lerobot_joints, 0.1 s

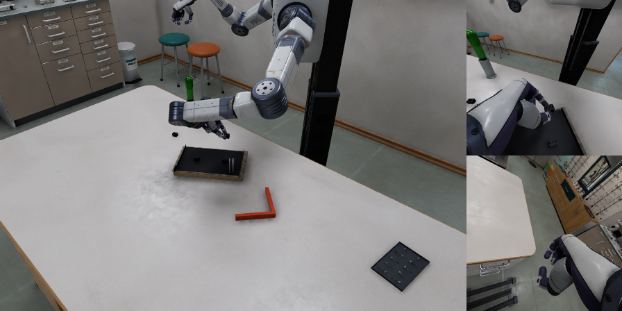R joints 41 41 -11 113 48 -103 17, 549 -300 340, 0 0 -100, 99 17 0, 9, tips 17 30 106, 18 65 108, 6 44 74, -10 40 66, -21 39 59. L joints 36 63 -56 86 114 -100 -66, 327 352 121, -64 7 -76, 10 100 1, 2, tips 15 -35 123, 16 -59 125, 6 -45 62, -10 -43 56, -22 -42 51. Torso joints 748. Base. Camera 278 1496 856, 1 -81 -59, -100 -1 0
{"right_j1.pos": 41.2, "right_j2.pos": 40.8, "right_j3.pos": -10.6, "right_j4.pos": 113.3, "right_j5.pos": 48.2, "right_j6.pos": -102.8, "right_j7.pos": 16.9, "right_grip.pos": 10, "right_thumb_x.pos": 17.1, "right_thumb_y.pos": 29.9, "right_thumb_z.pos": 106.3, "right_index_x.pos": 17.5, "right_index_y.pos": 64.6, "right_index_z.pos": 107.8, "right_middle_x.pos": 6.2, "right_middle_y.pos": 43.7, "right_middle_z.pos": 73.8, "right_ring_x.pos": -9.7, "right_ring_y.pos": 40.1, "right_ring_z.pos": 65.6, "right_little_x.pos": -21.0, "right_little_y.pos": 39.2, "right_little_z.pos": 59.3, "left_j1.pos": 36.5, "left_j2.pos": 63.1, "left_j3.pos": -55.8, "left_j4.pos": 85.7, "left_j5.pos": 114.2, "left_j6.pos": -100.3, "left_j7.pos": -65.6, "left_grip.pos": 2, "left_thumb_x.pos": 15.3, "left_thumb_y.pos": -35.5, "left_thumb_z.pos": 123.3, "left_index_x.pos": 15.7, "left_index_y.pos": -59.4, "left_index_z.pos": 124.5, "left_middle_x.pos": 6.3, "left_middle_y.pos": -45.4, "left_middle_z.pos": 62.4, "left_ring_x.pos": -10.1, "left_ring_y.pos": -43.5, "left_ring_z.pos": 55.7, "left_little_x.pos": -21.9, "left_little_y.pos": -41.8, "left_little_z.pos": 50.7, "t1.pos": 747.8, "forward.pos": 0.0, "left.pos": 0.0, "turn_left.pos": 0.0}

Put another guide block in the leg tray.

{"right_j1.pos": 41.3, "right_j2.pos": 40.8, "right_j3.pos": -10.6, "right_j4.pos": 113.3, "right_j5.pos": 48.1, "right_j6.pos": -102.8, "right_j7.pos": 16.9, "right_grip.pos": 10, "right_thumb_x.pos": 17.0, "right_thumb_y.pos": 29.9, "right_thumb_z.pos": 106.3, "right_index_x.pos": 17.8, "right_index_y.pos": 65.0, "right_index_z.pos": 107.6, "right_middle_x.pos": 6.2, "right_middle_y.pos": 43.9, "right_middle_z.pos": 74.1, "right_ring_x.pos": -9.8, "right_ring_y.pos": 40.8, "right_ring_z.pos": 65.3, "right_little_x.pos": -21.2, "right_little_y.pos": 38.6, "right_little_z.pos": 59.3, "left_j1.pos": 35.1, "left_j2.pos": 61.1, "left_j3.pos": -56.5, "left_j4.pos": 82.6, "left_j5.pos": 112.4, "left_j6.pos": -99.1, "left_j7.pos": -68.1, "left_grip.pos": 0, "left_thumb_x.pos": 16.0, "left_thumb_y.pos": -43.7, "left_thumb_z.pos": 120.6, "left_index_x.pos": 16.9, "left_index_y.pos": -51.1, "left_index_z.pos": 121.9, "left_middle_x.pos": 6.2, "left_middle_y.pos": -44.6, "left_middle_z.pos": 63.1, "left_ring_x.pos": -10.2, "left_ring_y.pos": -43.1, "left_ring_z.pos": 55.8, "left_little_x.pos": -21.4, "left_little_y.pos": -41.6, "left_little_z.pos": 51.0, "t1.pos": 747.7, "forward.pos": 0.1, "left.pos": -0.1, "turn_left.pos": 0.0}
